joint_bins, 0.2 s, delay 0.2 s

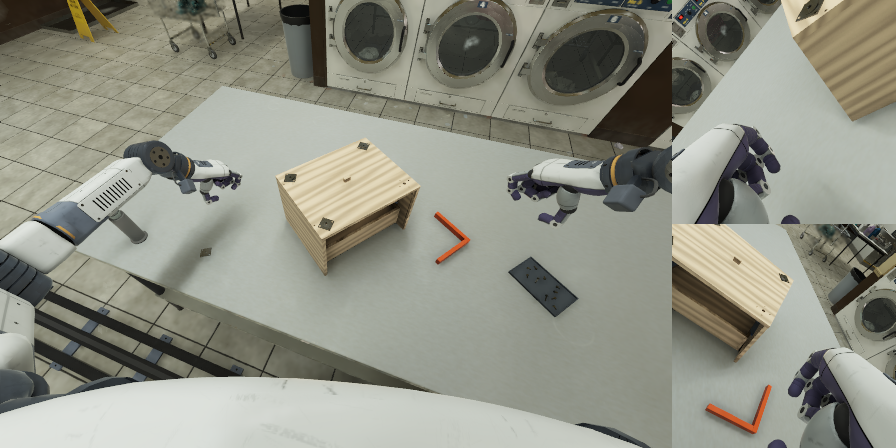R joints 24 75 -18 117 83 -65 -4, 479 -330 303, 0 0 -100, 82 58 0, 27, tips 16 18 106, 16 76 108, 6 44 74, -10 40 66, -21 39 60. L joints 42 53 -47 75 84 -51 -35, 614 362 130, 2 1 -100, -78 63 -1, 26, tips 16 -18 106, 16 -76 108, 6 -43 74, -10 -40 66, -21 -40 59. Torso joints 771. Base. Camera 122 7 713, 58 5 -81, 9 -100 0

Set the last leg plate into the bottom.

128 128 128 128 128 128 128 73 128 128 128 128 128 128 128 128 128 128 128 128 128 128 128 115 131 134 120 148 117 82 71 128 128 128 128 128 128 128 128 128 128 128 128 128 128 128 128 128 128 128
